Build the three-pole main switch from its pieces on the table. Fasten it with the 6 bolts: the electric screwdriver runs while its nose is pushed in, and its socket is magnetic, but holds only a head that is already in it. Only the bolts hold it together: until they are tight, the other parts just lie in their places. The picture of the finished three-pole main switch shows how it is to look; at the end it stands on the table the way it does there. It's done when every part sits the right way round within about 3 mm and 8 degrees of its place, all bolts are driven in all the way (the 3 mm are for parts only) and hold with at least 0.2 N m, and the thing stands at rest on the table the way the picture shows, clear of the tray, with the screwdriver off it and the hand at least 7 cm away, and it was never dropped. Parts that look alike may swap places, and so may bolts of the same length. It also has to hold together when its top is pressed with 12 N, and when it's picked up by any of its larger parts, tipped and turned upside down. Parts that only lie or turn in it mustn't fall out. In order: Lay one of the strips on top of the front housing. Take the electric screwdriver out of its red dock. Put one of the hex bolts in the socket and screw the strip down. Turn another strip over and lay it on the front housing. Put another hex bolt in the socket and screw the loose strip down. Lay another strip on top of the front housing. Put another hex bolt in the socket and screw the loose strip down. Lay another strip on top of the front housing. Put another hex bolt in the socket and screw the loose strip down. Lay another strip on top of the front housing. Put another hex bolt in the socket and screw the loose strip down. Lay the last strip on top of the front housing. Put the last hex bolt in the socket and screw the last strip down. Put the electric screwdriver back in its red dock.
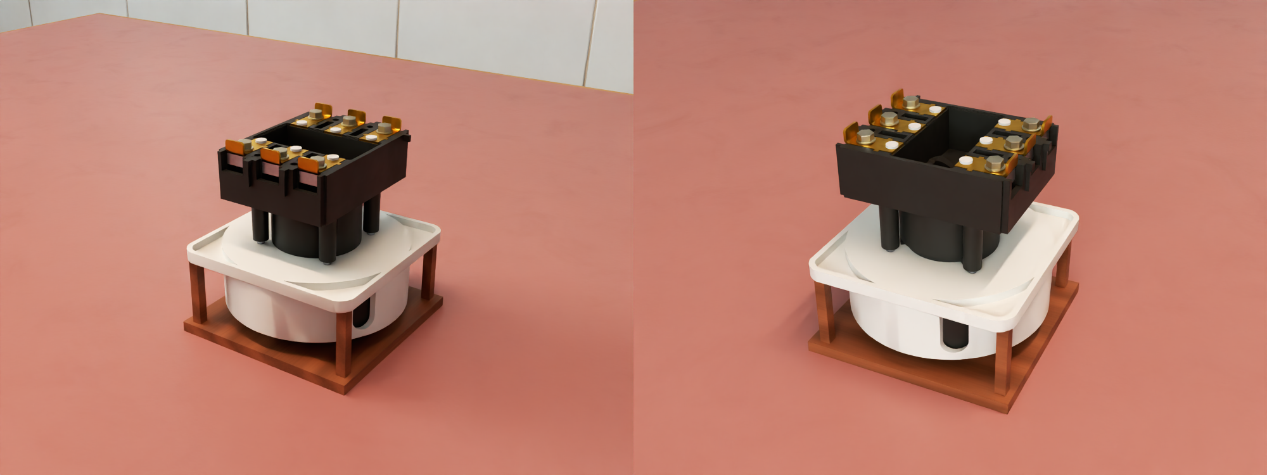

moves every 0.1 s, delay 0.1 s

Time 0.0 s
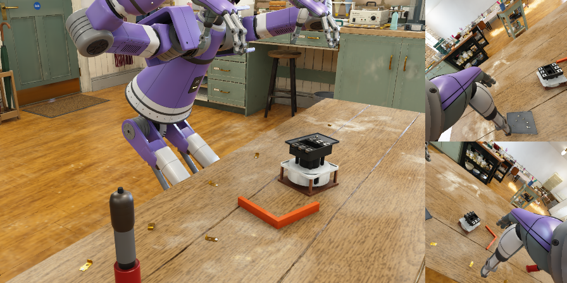C521 R507538508500600500582500443096t515488623i521606624m504606625r487607622e425532524 L574543565500600500418500557096t515512623i521394624m504394625r487393622e593528635

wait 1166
R500496500 L500495500
R499487500 L499487500e498488501
R499479501 L499479501
R500476501e495471504 L500476501e497477502
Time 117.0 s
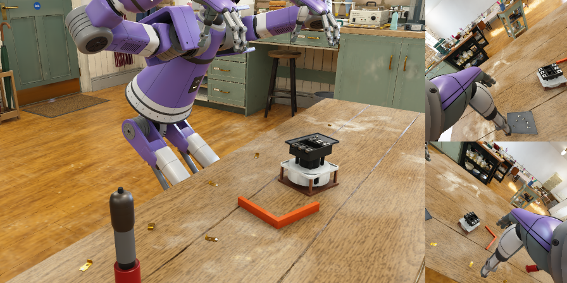C521 R507535508500600500582500443096t515488623i521606624m504606625r487607622e425529525 L574540565500600500418500557096t515512623i521394624m504394625r487393622e592526635

R500478500e495471503 L500478500
R500482499e495475502 L501482499
R501492499 L501493499e500494499
L501500500
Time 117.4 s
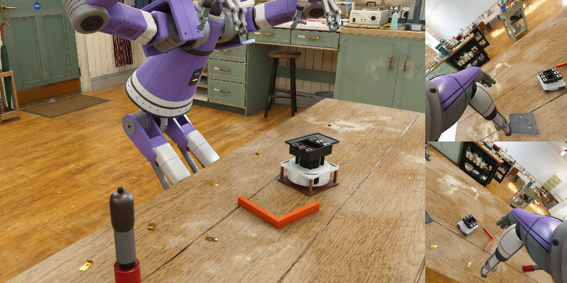C521 R507526508500600500582500443096t515488623i521606624m504606625r487607622e423517527 L574531565500600500418500557096t515512623i521394624m504394625r487393622e591516636

R501502500
hold
hold
hold
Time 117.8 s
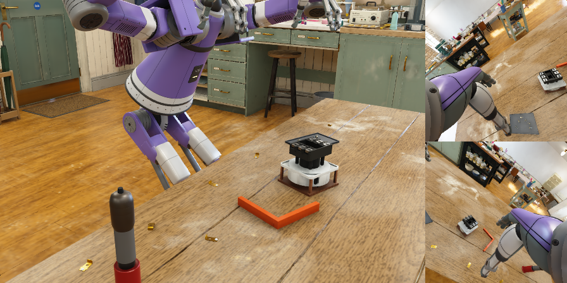C521 R507526508500600500582500443096t515488623i521606624m504606625r487607622e423516527 L574531565500600500418500557096t515512623i521394624m504394625r487393622e591517635

hold
B501498500
B502494500
B503489500
B504484500
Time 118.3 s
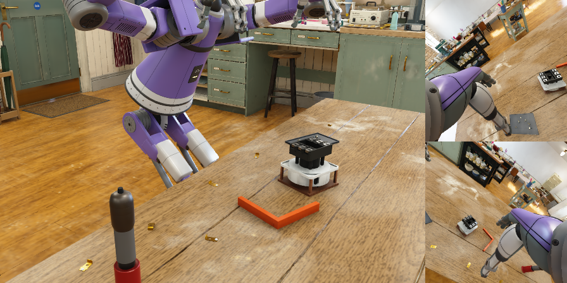C521 R507526508500600500582500443096t515488623i521606624m504606625r487607622e423516526 L574531565500600500418500557096t515512623i521394624m504394625r487393622e591517634

B506480500
B507477500
R500500499 B508473500
B509470500
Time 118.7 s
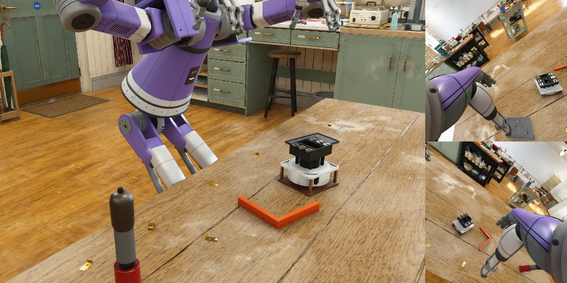C521 R504526499500600500582500443096t515488623i521606624m504606625r487607622e420516518 L571531557500600500418500557096t515512623i521394624m504394625r487393622e588517626

B509467500
B510465500
B511464500
B511462500
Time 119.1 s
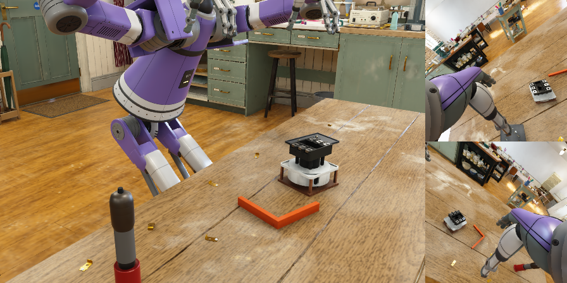C521 R500526486500600500582500443096t515488623i521606624m504606625r487607622e416516504 L566531543500600500418500557096t515512623i521394624m504394625r487393622e583517613

B511461500
B511461500
B511462500
B511463500
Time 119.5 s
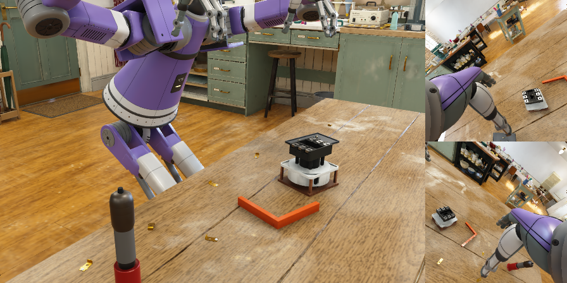C521 R494526470500600500582500443096t515488623i521606624m504606625r487607622e410516488 L561531527500600500418500557096t515512623i521394624m504394625r487393622e578517597

B511465500
B510467500
B509469500
B508472500
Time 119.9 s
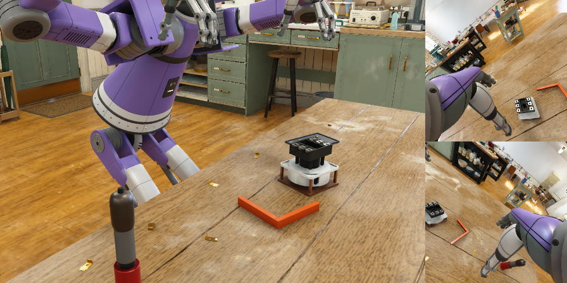C521 R489526454500600500582500443096t515488623i521606624m504606625r487607622e405516473 L556531512500600500418500557096t515512623i521394624m504394625r487393622e573517582

B507476500
B506480500
B505484500
B503489500
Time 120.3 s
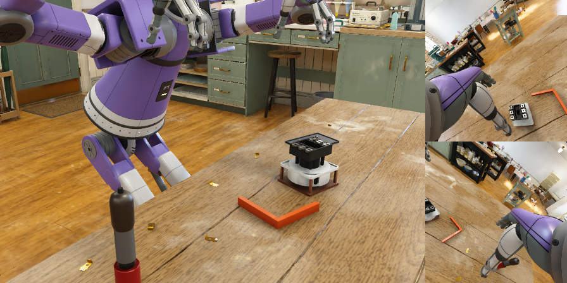C521 R486526444500600500582500443096t515488623i521606624m504606625r487607622e402516462 L552531501500600500418500557096t515512623i521394624m504394625r487393622e569517571

B502493500
hold
hold
hold
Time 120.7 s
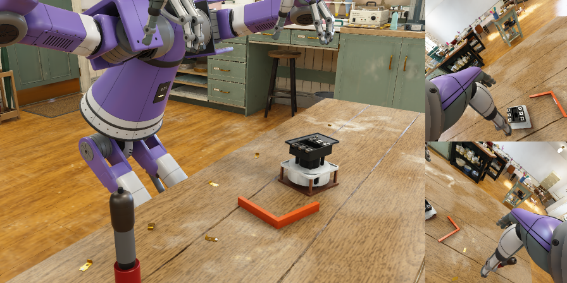C521 R485526441500600500582500443096t515488623i521606624m504606625r487607622e401516459 L551531498500600500418500557096t515512623i521394624m504394625r487393622e568517568

hold
hold
hold
hold
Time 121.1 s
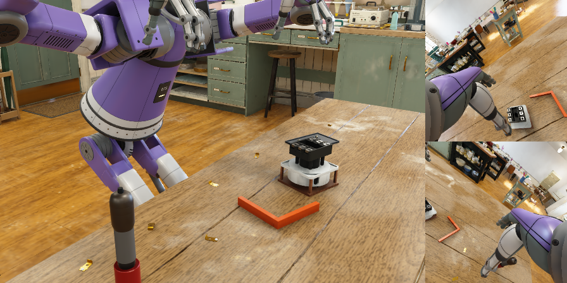C521 R485526441500600500582500443096t515488623i521606624m504606625r487607622e401516459 L551531498500600500418500557096t515512623i521394624m504394625r487393622e568517568

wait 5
Li499500500m500507500r500502500
Li497500500m500533494r500520501
Li495500500m501555473r501551487
Lm502549457r502561457
Li497500500m502525462r502539448
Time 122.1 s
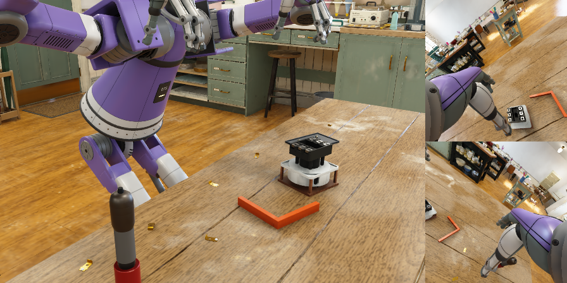C521 R485526441500600500582500443096t515488623i521606624m504606625r487607622e401516459 L551531498500600500418500557084t515512623i518395624m504431616r488420621e568517568

Lm501507480r502513465
Lm500502493
Lm500500495r500500494
Lm500500496r500499496
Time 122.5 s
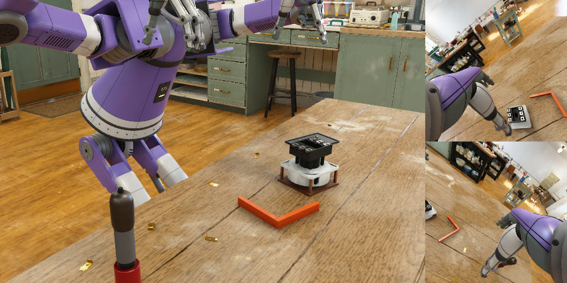C521 R485526441500600500582500443096t515488623i521606624m504606625r487607622e401516459 L551531498500600500418500557072t515512623i515395624m506457578r490461570e568517568

hold
Ri498500500m500487500r500495501
Ri496500500m500461491r500472499
Ri495500500m501445468r501441477
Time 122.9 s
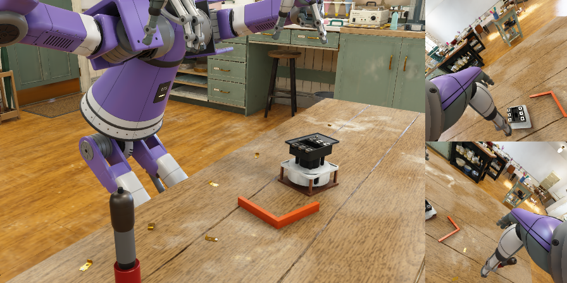C521 R485526441500600500582500443096t515488623i521606624m504603625r487605622e401516459 L551531498500600500418500557072t515512623i515395624m506456574r490460566e568517568

Rm502456454r502443452
Ri498500500m502480462r504469449
Rm501495481
Rr500499492
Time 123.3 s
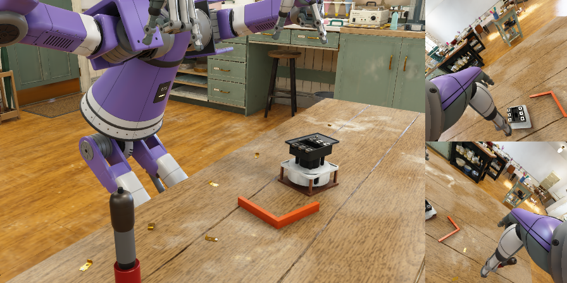C521 R485526441500600500582500443071t515488623i516604624m506544580r490540577e401516459 L551531498500600500418500557072t515512623i515395624m506456574r490460566e568517568

Rr500501497
hold
R500501500
R501507497
R503519494501499500500
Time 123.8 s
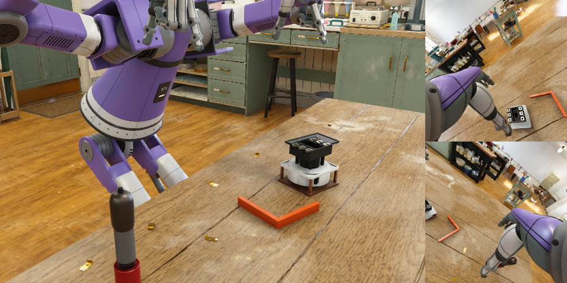C521 R485526441500600500582500443072t515488623i515606624m506544575r490541566e401516459 L551531498500600500418500557072t515512623i515395624m506456574r490460566e568517568

R507532492502498500500e505529490
R514543494503496500500
R523548500502494500500e517542485
R532548507501492500500e525544483
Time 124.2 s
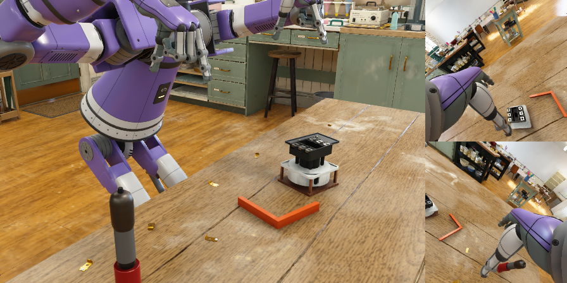C521 R489541438500600503584502446072t515488623i515606624m506544575r490541566e403528455 L551531498500600500418500557072t515512623i515395624m506456574r490460566e568518568

R537544515499489500500
R538535520498488500500
R533525521497490499500e529525491
R524516517497492499500
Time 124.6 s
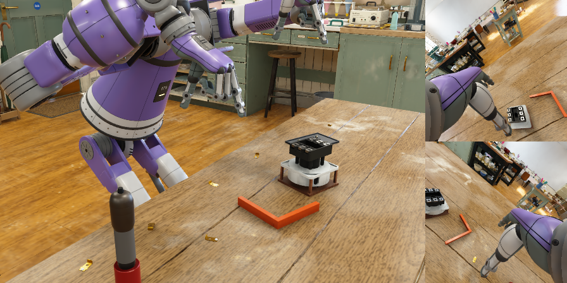C521 R504558445499600502592501460072t515488623i515606624m506544575r490541566e416545449 L551531498500600500418500557072t515512623i515395624m506456574r490460566e568517568

R512508509
hold
hold
hold
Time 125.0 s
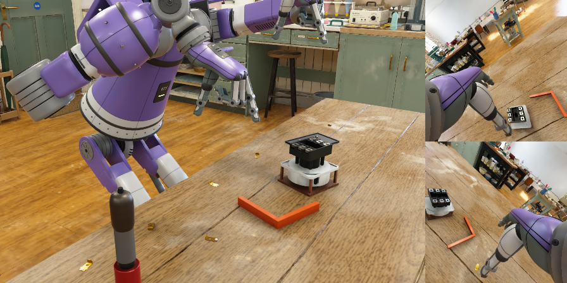C521 R509561448500600499594500465072t515488623i515606624m506544575r490541566e422550447 L551531498500600500418500557072t515512623i515395624m506456574r490460566e568517568

hold
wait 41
R499499497500498500500
R498499490500495500500
R495499482500490500500
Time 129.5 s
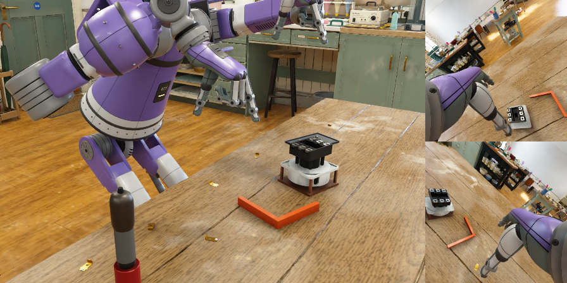C521 R509561447500600500594500467072t515488623i515606624m506544575r490541566e421549447 L551531498500600500418500557072t515512623i515395624m506456574r490460566e568517568

R492500477500485500500
R490501475500482500500
R488503474500481500500
R486507475500481500500t500505501i500496501
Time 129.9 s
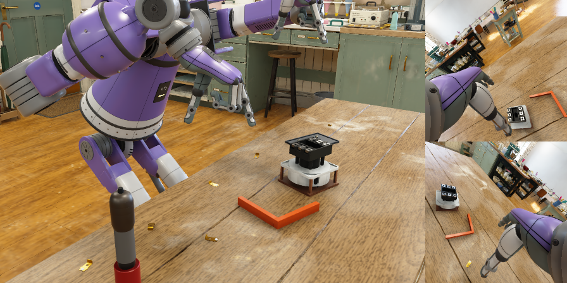C521 R505561437500600500599500489072t515488623i515606624m506544575r490541566e417548448 L551531498500600500418500557072t515512623i515395624m506456574r490460566e568517568

R484510477500481500500e493497502
R481513478500480500500t500508501i500492501
R478515479500480500500t500507501i500492501
R475519482500480500500t500510500i500489498
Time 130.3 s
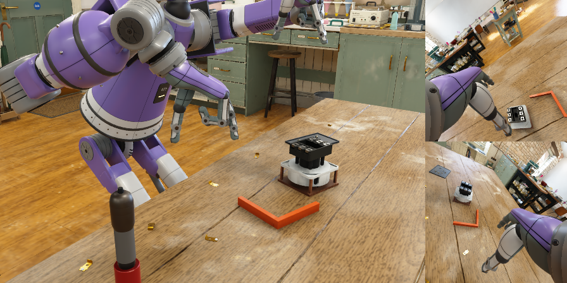C521 R498565428500600501598500518060t515495624i515598625m506544575r490541566e415547449 L551531498500600500418500557072t515512623i515395624m506456574r490460566e568517568

R473523484499480500500t500510496i500489493
R470526485499480500500t500510490i500488485
R468528486500480501500t500512483i500491485
R467531488500481501500t501510486i501490490
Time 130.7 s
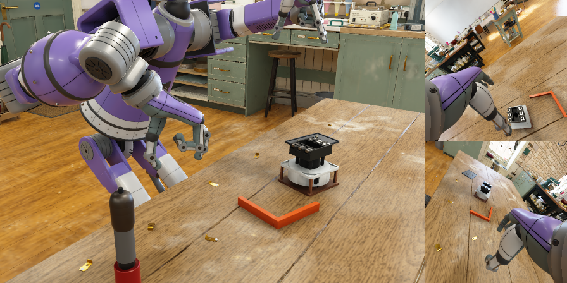C521 R486575421501600500589499545038t516509618i515581614m506544575r490541566e412547451 L551531498500600500418500557072t515512623i515395624m506456574r490460566e568517568

R465534491500480500500t501511492i501496497
R463535493499480500500t501510497i501493499
R463538494499481501500t501511499i501490500
R463539495500481501500t501508500i502488500
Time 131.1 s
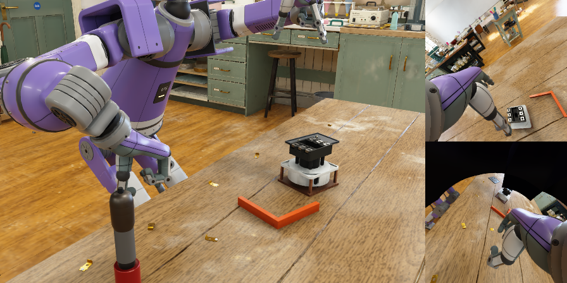C521 R471590417501600500572499569020t517523606i517572608m506544575r490541566e410549452 L551531498500600500418500557072t515512623i515395624m506456574r490460566e568517568

R463539497500482501500i501490500
R465539499500483501500t500503500i500495500
R467540499500483501500t500505500i500497500
R475534499500487501500t500499498i501495498m500500499r500500499
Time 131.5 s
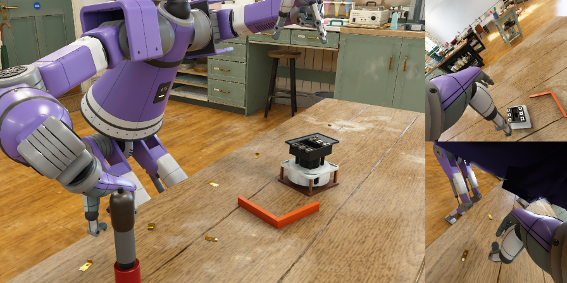C521 R456607415500600501552499585007t518531607i518561608m506543574r490541566e409553453 L551531498500600500418500557072t515512623i515395624m506456574r490460566e568517568

R484526500499493501500t501507495i503488494m500500497r500500497
R492516500499497501500t502514492i504483490m500500497
Rt502514494i502488493m500500497r500500497
R500501500500500500500t499496504i498510505m500500502r500500503
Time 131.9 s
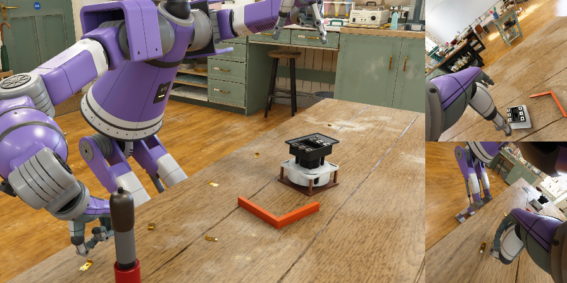C521 R449616415500600501544500590000t518538602i520550603m506543571r490541563e410557454 L551531498500600500418500557072t515512623i515395624m506456574r490460566e568517568

Rt499496504m500500502
Rm500500502
Rm500500501
Rm500500501
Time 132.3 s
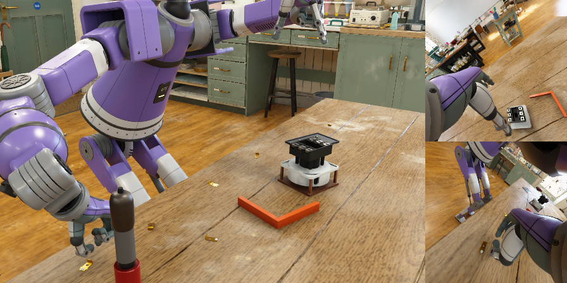C521 R449616415500600501544500590002t518535606i518560607m506543574r490541566e410557454 L551531498500600500418500557072t515512623i515395624m506456574r490460566e568517568

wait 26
R498504500
R495509500
R494513501
R494515502
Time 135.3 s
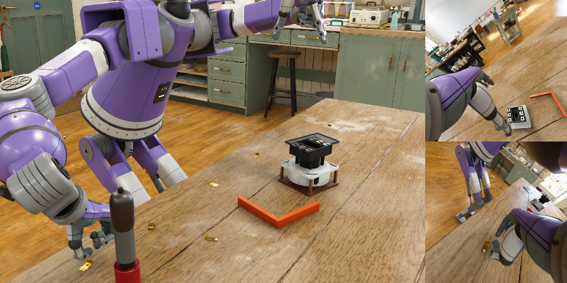C521 R448619415500600501544500590002t518534607i518560607m506543574r490541566e410558454 L551531498500600500418500557072t515512623i515395624m506456574r490460566e568517568

R495514501
R497511500
R499507500
R500505501
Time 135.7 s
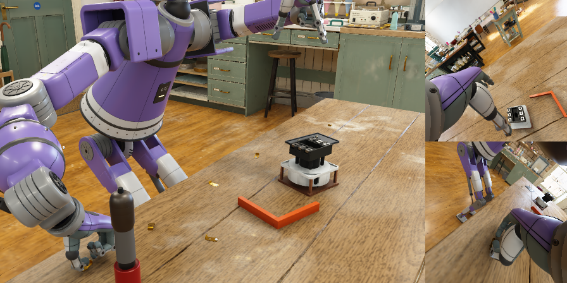C521 R446624415500600501544499590002t518534607i518560607m506543574r490541566e410560455 L551531498500600500418500557072t515512623i515395624m506456574r490460566e568517568

R500503501
R500502500
hold
hold
Rt500499501
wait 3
R500502500
hold
Rt500498501
Rt500500501i500499500
hold
Rt500503499i500497499m500500498r500500498
Rt500504498i500496498m500500497r500500497
